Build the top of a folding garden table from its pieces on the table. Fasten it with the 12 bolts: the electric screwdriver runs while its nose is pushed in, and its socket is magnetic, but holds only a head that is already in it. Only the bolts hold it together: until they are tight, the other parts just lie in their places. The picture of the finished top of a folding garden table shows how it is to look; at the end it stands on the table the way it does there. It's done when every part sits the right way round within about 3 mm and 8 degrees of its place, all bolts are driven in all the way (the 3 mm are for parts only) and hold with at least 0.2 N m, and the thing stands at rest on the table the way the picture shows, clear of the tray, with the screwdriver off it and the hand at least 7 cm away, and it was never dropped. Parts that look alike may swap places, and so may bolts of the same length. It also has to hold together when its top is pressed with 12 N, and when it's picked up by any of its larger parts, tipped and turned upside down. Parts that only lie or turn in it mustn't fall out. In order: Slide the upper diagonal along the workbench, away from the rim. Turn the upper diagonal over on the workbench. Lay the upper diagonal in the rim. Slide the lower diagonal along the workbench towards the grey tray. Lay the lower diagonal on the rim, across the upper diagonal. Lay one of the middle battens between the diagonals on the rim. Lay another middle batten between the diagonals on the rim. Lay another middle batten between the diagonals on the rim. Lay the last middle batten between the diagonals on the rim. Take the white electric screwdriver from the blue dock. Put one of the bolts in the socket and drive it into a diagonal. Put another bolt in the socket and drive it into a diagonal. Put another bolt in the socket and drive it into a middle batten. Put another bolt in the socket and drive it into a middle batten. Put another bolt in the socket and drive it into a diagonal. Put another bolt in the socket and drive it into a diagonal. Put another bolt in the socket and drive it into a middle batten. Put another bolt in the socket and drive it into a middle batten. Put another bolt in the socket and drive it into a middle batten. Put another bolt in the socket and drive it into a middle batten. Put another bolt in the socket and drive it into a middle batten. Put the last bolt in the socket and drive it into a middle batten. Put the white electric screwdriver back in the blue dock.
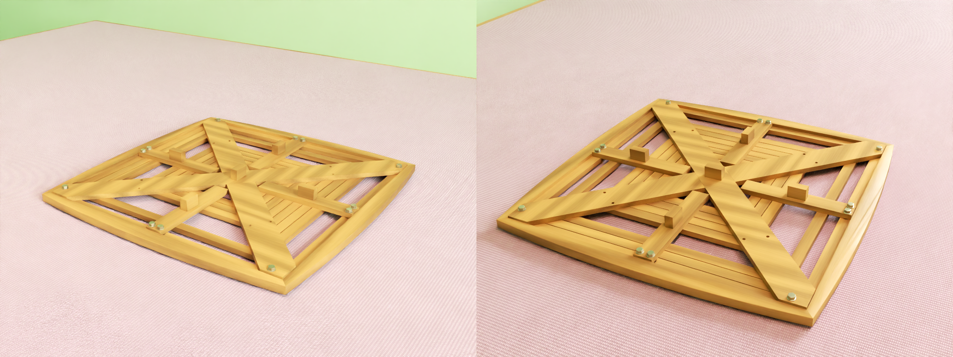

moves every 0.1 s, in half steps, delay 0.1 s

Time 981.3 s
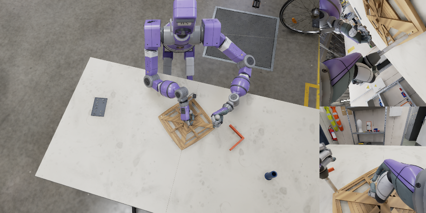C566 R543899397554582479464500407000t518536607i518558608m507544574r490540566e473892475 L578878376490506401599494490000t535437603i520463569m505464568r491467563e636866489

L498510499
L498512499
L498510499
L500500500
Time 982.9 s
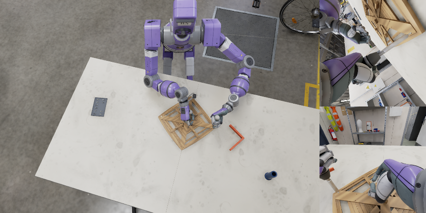C566 R543899397554582479464500407000t518536607i518558608m507544574r490540566e473892475 L578879376490506401599494490000t535437603i520463569m505465568r491467563e635867489

hold
hold
hold
hold
hold
Lm500492491
hold
hold
hold
hold
hold
hold
hold
hold
hold
hold
hold
Lm500491492
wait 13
Lm501491492
hold
hold
hold
Li502490488m500491492
hold
hold
hold
Lm499491492
hold
hold
hold
hold
hold
Li501490488
Lm500492491
hold
hold
hold
hold
hold
hold
Lm500491492
L498500499
hold
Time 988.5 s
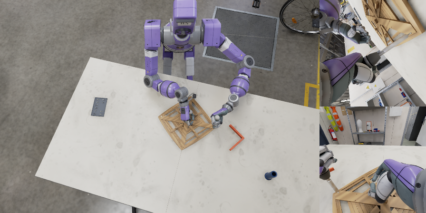C566 R543899397554582479464500407000t518536607i518558608m507544574r490540566e473892475 L578879376490506401599494490000t535437603i520463569m505464568r491467563e635867489

L498500499
L500502500
hold
L500506500
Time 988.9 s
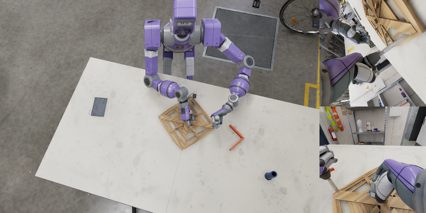C566 R543899397554582479464500407000t518536607i518558608m507544574r490540566e473892475 L577880376490507401599494490000t535437603i520463569m505464568r491467563e635867489

L501508498
L501508498
L500506500
L500504500
